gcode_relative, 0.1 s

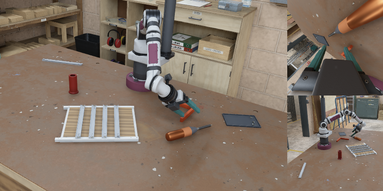R 249 374 84, -65 35 -67, 8 -84 -53, 60. Camera 1260 739 690, -77 -44 -46, -52 85 6

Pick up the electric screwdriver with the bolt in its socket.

G91 G1 X9.2 Y2.6 Z0.4 A-3.2 B3.8 C-4.0 S60.1
